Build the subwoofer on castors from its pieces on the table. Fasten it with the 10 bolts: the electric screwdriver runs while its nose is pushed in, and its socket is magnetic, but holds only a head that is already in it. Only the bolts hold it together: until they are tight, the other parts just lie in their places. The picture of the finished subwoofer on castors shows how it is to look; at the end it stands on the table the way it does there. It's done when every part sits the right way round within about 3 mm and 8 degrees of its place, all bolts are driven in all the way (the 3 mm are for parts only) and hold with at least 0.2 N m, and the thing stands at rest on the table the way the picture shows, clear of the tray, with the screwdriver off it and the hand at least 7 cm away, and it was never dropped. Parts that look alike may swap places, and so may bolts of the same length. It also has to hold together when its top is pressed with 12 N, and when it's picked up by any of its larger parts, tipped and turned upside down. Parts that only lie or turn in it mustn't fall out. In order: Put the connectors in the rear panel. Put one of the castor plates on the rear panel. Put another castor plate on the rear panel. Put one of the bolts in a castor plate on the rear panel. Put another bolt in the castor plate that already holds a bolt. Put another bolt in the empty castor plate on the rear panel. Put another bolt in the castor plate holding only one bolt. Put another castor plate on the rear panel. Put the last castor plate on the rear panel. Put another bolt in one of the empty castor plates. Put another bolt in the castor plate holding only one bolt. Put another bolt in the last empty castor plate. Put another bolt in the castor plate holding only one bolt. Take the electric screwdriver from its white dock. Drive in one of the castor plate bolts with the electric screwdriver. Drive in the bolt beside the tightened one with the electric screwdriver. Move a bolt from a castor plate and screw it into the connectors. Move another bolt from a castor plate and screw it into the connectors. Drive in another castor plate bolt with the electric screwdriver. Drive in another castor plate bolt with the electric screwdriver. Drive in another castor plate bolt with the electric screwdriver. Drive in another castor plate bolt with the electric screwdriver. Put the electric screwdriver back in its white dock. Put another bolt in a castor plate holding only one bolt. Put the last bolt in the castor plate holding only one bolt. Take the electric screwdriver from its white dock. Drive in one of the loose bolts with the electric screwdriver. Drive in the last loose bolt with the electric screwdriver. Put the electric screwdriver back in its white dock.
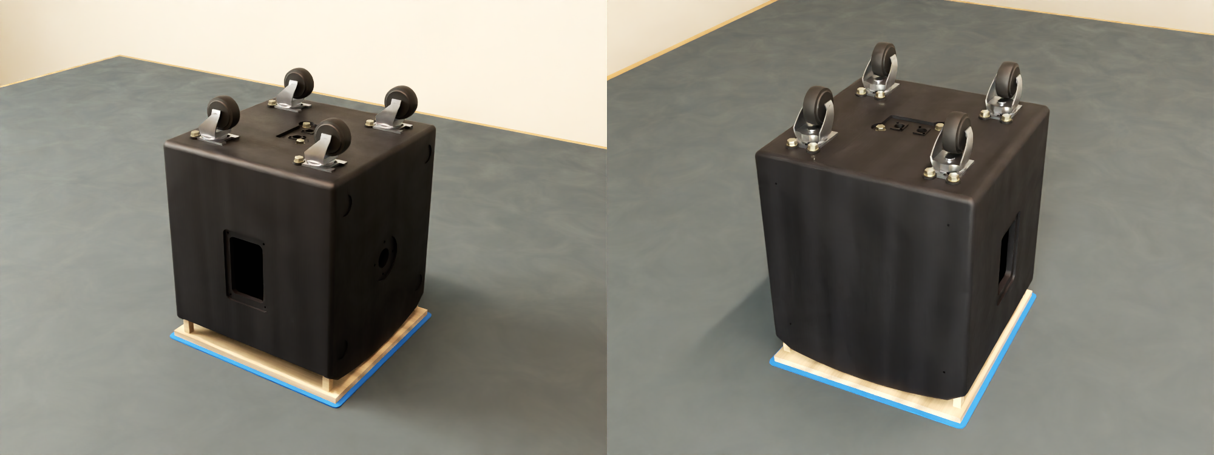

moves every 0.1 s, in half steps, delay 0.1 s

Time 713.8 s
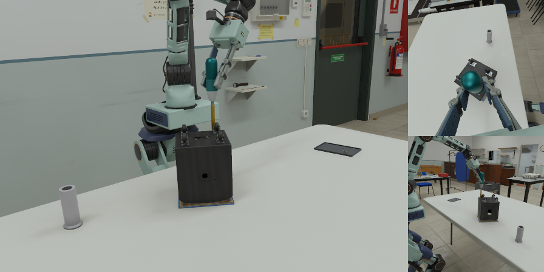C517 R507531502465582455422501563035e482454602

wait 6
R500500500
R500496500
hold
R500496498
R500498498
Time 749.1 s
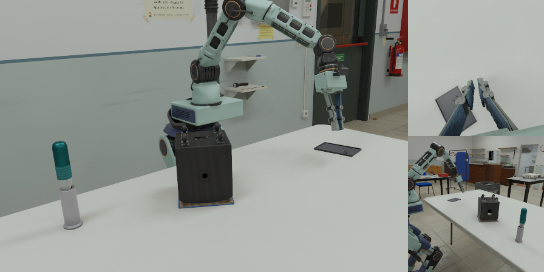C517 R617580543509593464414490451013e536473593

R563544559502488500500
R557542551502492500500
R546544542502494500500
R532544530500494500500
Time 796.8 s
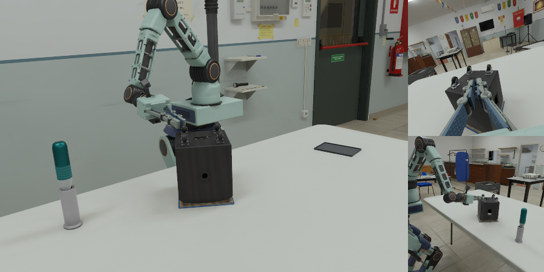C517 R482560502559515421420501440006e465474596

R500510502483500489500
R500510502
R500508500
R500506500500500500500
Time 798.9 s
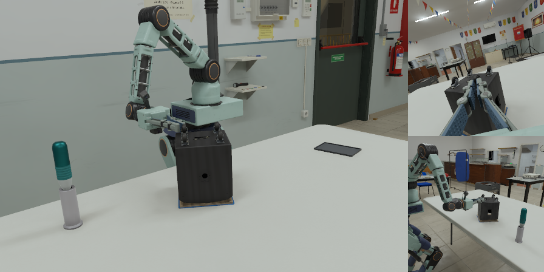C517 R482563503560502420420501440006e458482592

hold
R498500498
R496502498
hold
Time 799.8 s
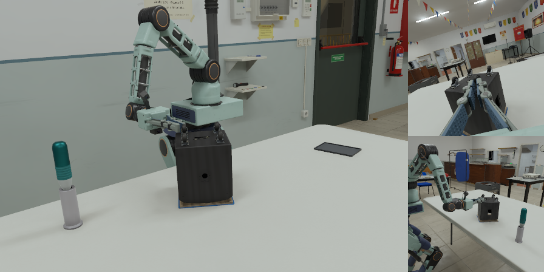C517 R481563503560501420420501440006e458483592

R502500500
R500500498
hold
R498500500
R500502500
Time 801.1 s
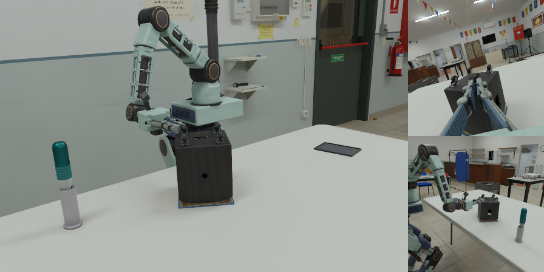C517 R481564503560501420420501440006e458483591

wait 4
R500504500500500500515
R500504500500500500504
hold
hold
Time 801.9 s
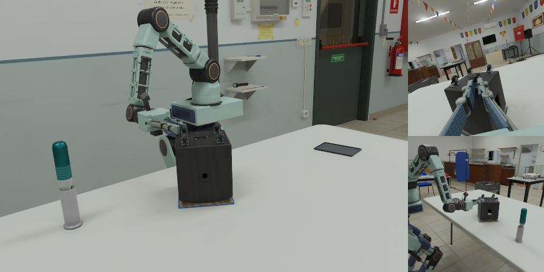C517 R481565503560501420420501440010e458484591

hold
hold
hold
hold
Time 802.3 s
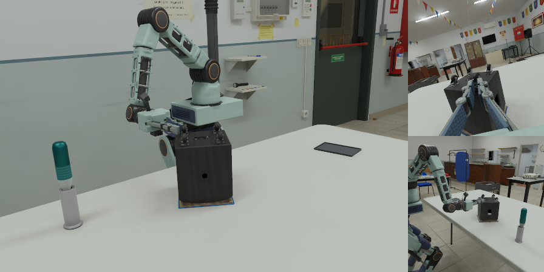C517 R481565503560501420420501440010e458484591

hold
hold
hold
hold
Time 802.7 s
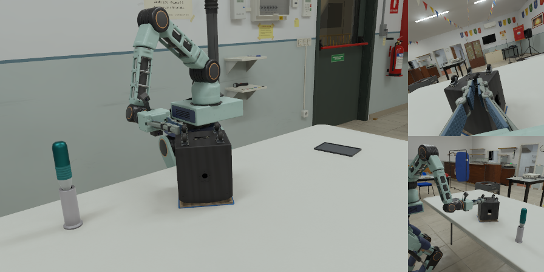C517 R481565503560501420420501440010e458484591

hold
hold
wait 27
R498496502
R494486506
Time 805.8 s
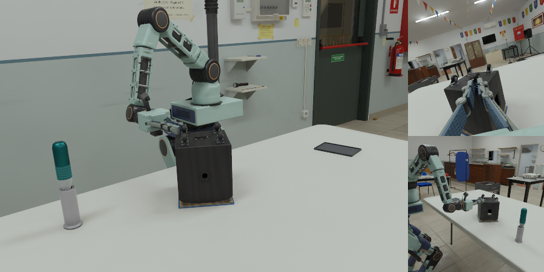C517 R481565503560501420420501440010e458484591

R491474512
R491462516
R493456514
R494458508
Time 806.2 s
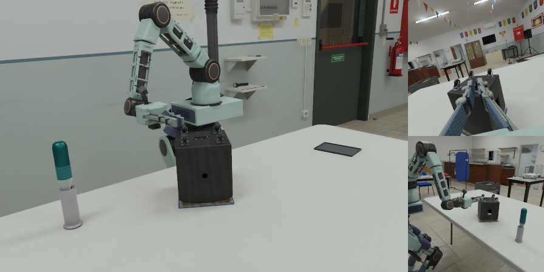C517 R480558505560501420420501440010e459479594

R498470502
R500484500
hold
hold
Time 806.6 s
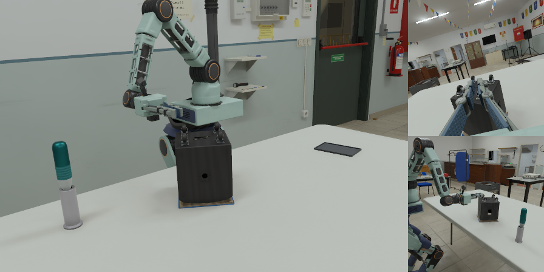C517 R479553506560501420420501440010e461474598

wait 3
B500497500
B500490500
B500482500
B500475500
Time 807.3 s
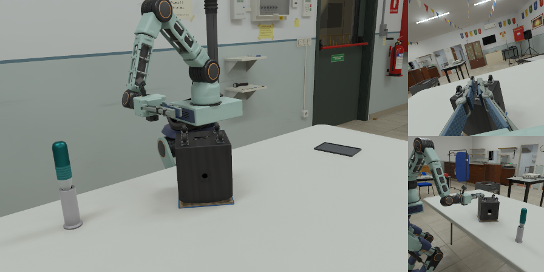C517 R478553505560501420420500440010e460475597

B500470500
B500469500
B500471500
B500475499
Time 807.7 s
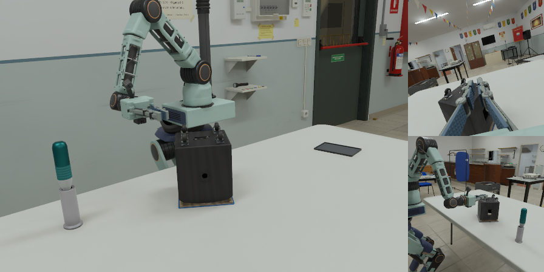C517 R468553498560501420420501440010e450475590

B500480499
B500488500
hold
hold
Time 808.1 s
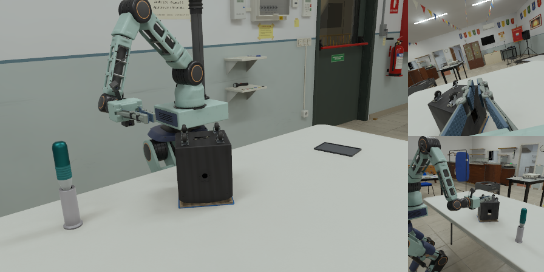C517 R460553492560501420420501440010e443475585

hold
hold
hold
hold
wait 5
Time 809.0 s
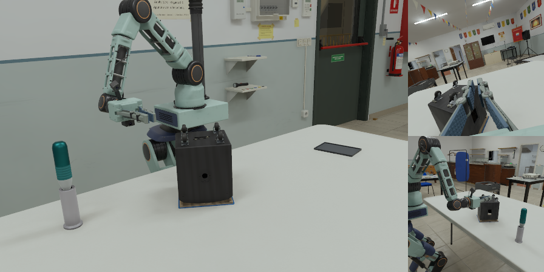C517 R461553493560501420420501440010e443475585

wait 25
R500500500500500500540
R493500490504504500540
R485502477510510499540
R476502467514518499536
R472502463520524499500
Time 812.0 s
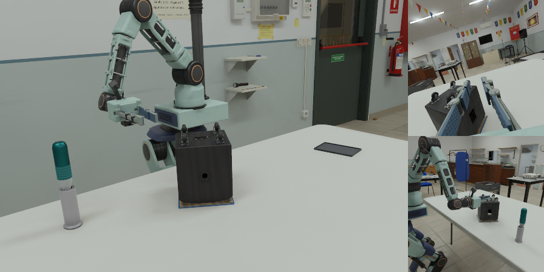C517 R458553489556505417417504444046e445473585

R470500461524528501500
R472498463524530501500
R476496465524530499500
R478498467524530499500
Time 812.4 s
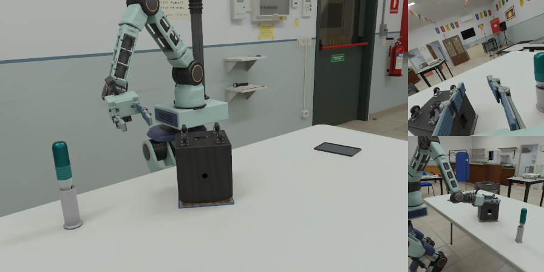C517 R452553481538519410408512464060e453466589

R478498467526530501500
R480500469526530501500
R480498471524530499500
R480500469524530499500
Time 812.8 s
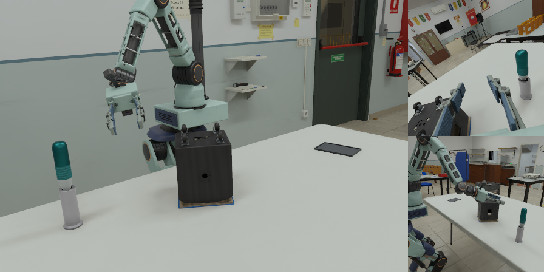C517 R448553475521534408403516484060e460462591

R480500471524528501500
R478500471524528501500
R476498471524530501500
R474502471524530499500
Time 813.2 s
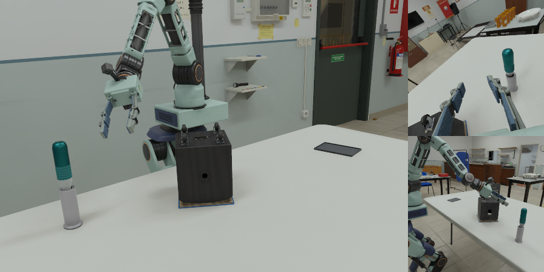C517 R443554469502551414402518508060e466460592

R472504471526530499500
R467502474524530501500
R461500476524530501500e467526474
R463506478524528499500
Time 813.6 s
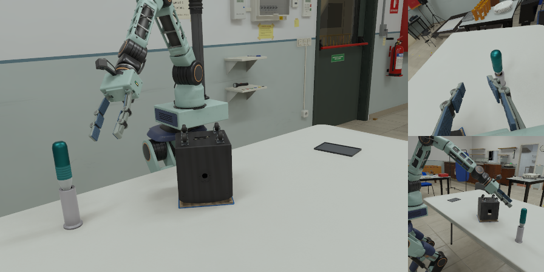C517 R436554462482567428408513536060e460464588

R455508484524528499500
R452508492524528501500
R452512492522524501500
R453520490518522501500
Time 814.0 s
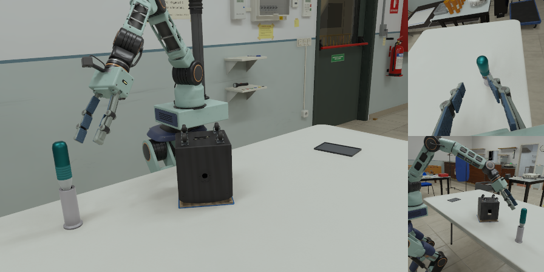C517 R426556459469579447417505556060e457473578

R463526490510514499500
R479526487
R488516493
hold
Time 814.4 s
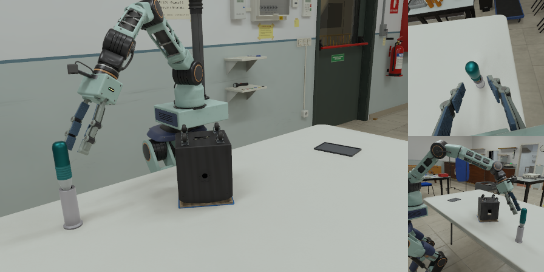C517 R419561457466582455422502563060e455479572

hold
hold
hold
hold
hold
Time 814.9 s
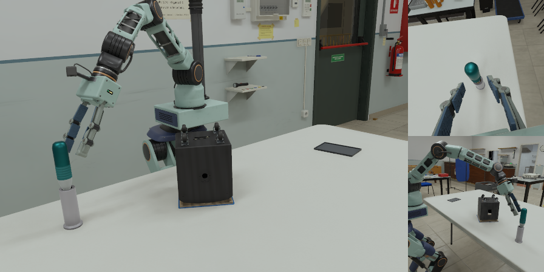C517 R419561457465582455422502563060e455479572

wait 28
R498506496
R493516490
R487528485
R483536481
R483538481
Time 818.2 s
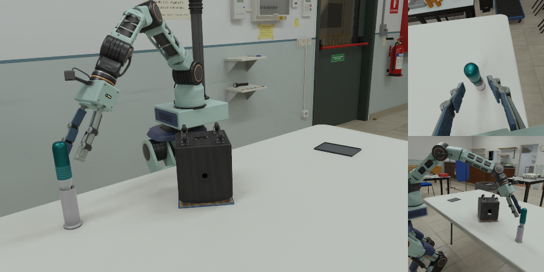C517 R417566454465582455422502563060e453483569

R483536481
R485530483
R489524487
R493514490
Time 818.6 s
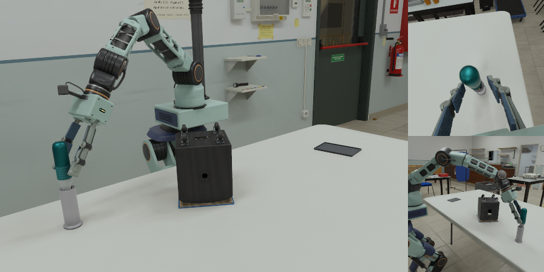C517 R414573451465582455422502563060e452489566

hold
hold
hold
hold
hold
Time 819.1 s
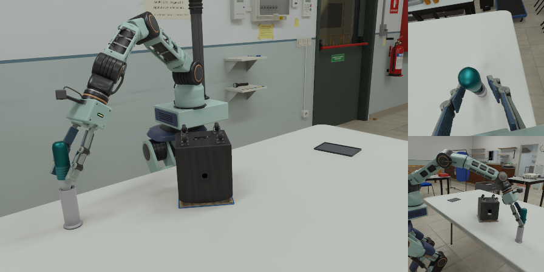C517 R413574450465582455422502563060e452490565

R500500500500500500460
R500500500500500500460
R500500500500500500460
R500500500500500500460
R500500500500502500490
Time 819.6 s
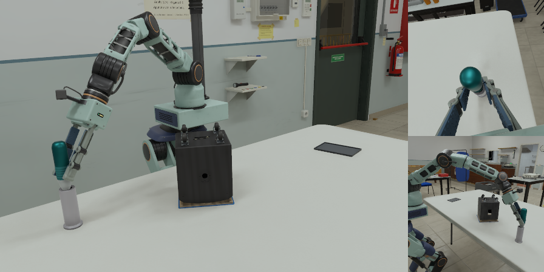C517 R413574450465582455422502563035e452490565

R500500500500502500490
R498500500502500500490
hold
hold
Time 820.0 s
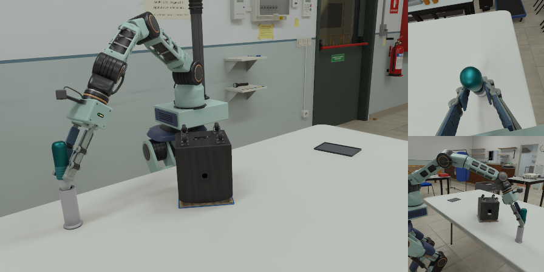C517 R413574450465582455422502563035e452491564

R500500502
R500500502500500502500
hold
hold
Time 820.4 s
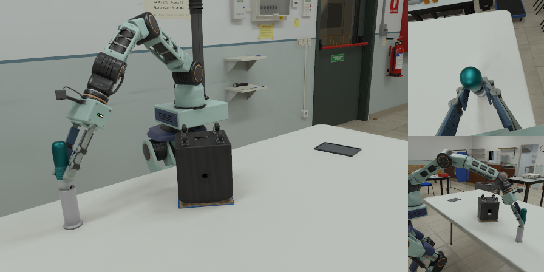C517 R413575450465582456422501563035e452491564

hold
hold
hold
hold
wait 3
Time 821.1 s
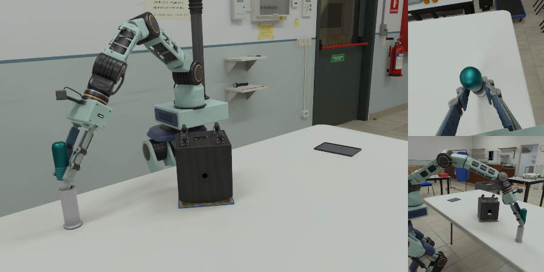C517 R413575450465582455422501563035e452491564

hold
R500498500
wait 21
R500488500
R500470500
R500448500e506484508
R498430500
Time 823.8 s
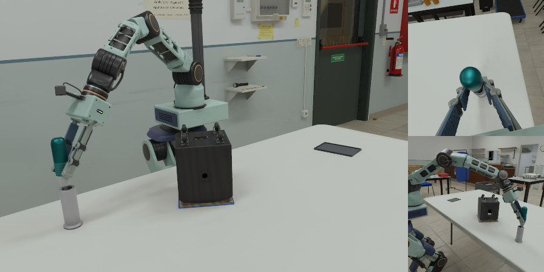C517 R413569450465582455422501563035e452489565

R500412498
R500404500
R502398500
R502396502498502500500
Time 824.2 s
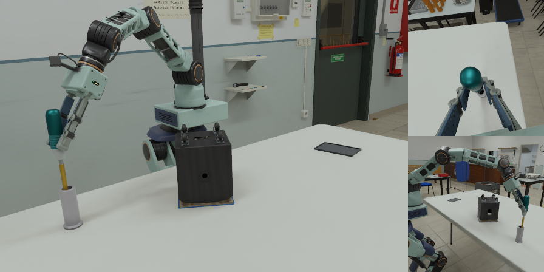C517 R413549449465582455422501563035e453485567

R510404507498506500500
R531418518500506500500
R554440533500506500500e536450528
R569462551500508502500
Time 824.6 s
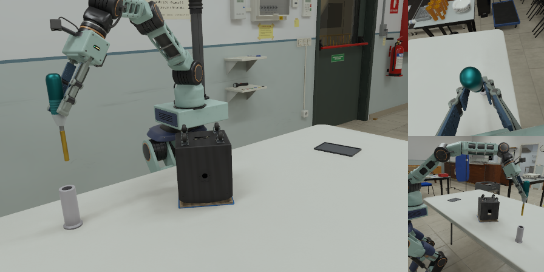C517 R418533452464582456424502565035e456482569

R577476560500510502500
R581486564502510500500
R581490564502508498500
R581490562502508498500
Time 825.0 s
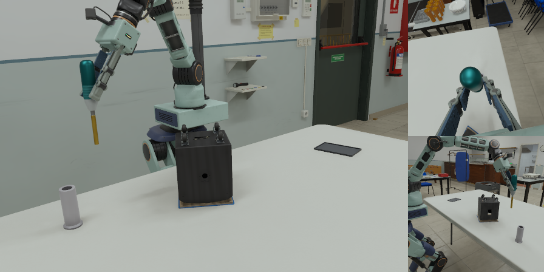C517 R436528467460582458429501571035e467465583

R581490562502510498500
R581490560502510500500
R579490560502508500500
R581488562502508498500
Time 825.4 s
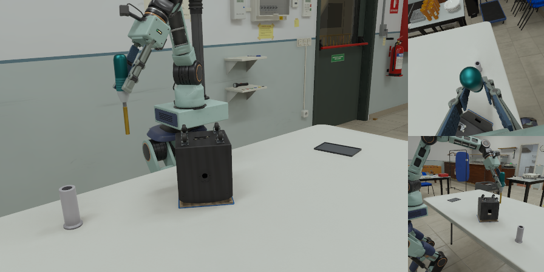C517 R454526481457582462434501575035e475457594

R577488562502510498500
R577490560502510500500
R575490556500506500500
R573490550500504500500
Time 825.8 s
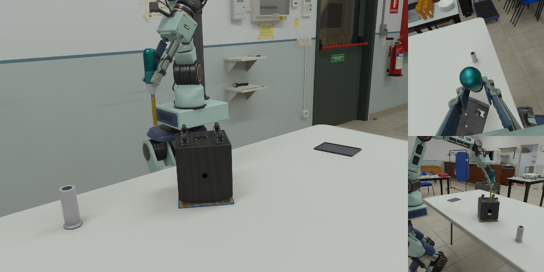C517 R471524494455582464439502579035e482453603

R562492545502504500500
R552498535502504500500
R537506524
R525516511
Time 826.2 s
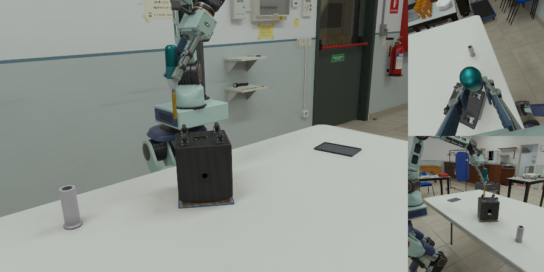C517 R481523501454582465441501581035e484452606

R512516503
R504510500500502498500
hold
R500498500500500500500
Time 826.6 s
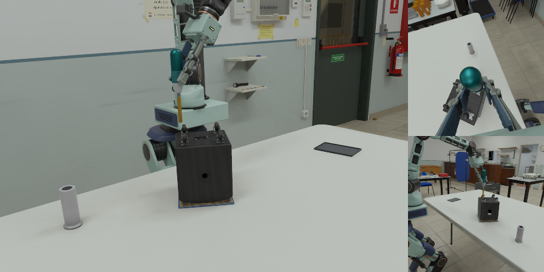C517 R483526502455582466442501581035e485452606

hold
hold
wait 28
R500500498504500498500
R502502494508500496500
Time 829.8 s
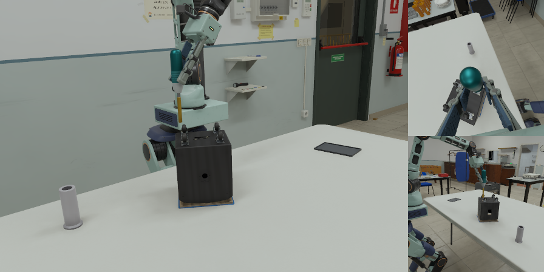C517 R483526502455583466441501581034e485452605

R502506492508500494500
R500506496
R500506500
R500506502
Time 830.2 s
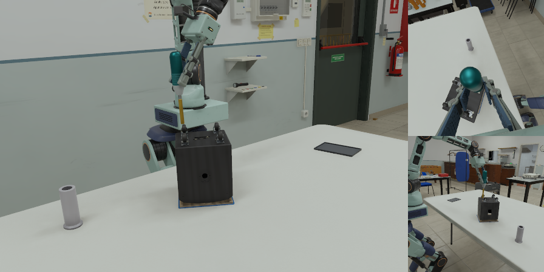C517 R484528501458586470441499581034e484453602

R500506500
R500508500
R500508502
hold
